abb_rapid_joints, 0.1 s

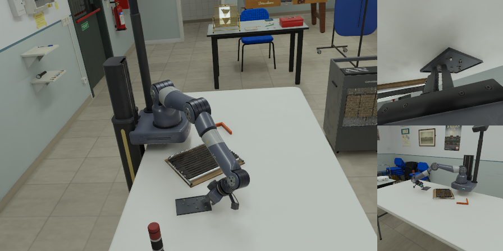R joints 57 89 29 -22 102 153, 274 -472 22, -64 31 -71, -44 -90 0, 10. Torso joints 531. Base. Camera 399 -1564 986, -13 87 -48, 99 9 -10
MoveAbsJ [56.7,88.9,28.7,-21.5,102.0,152.5], vmax, fine, tool0;
g_MoveTo 10.1;
Set_torso [530.6];
Set_base [0.0,0.0,0.0];

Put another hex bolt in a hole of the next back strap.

MoveAbsJ [56.7,89.3,28.4,-21.5,102.0,152.6], vmax, fine, tool0;
Set_base [0.0,0.1,0.0];
